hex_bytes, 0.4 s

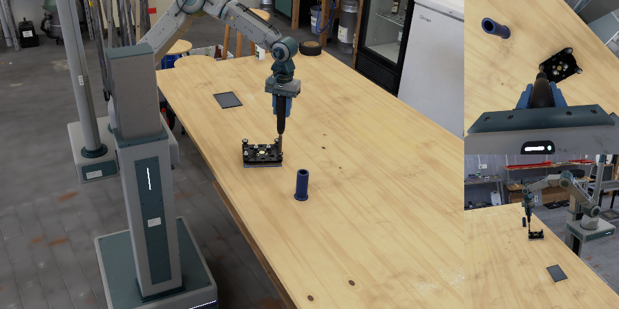R 161 785 1501, 0 100 0, -90 0 44, 35. Base. Camera 1006, -1 54 84, 100 1 0

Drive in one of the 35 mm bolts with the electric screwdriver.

803808820800800800C6B800800800
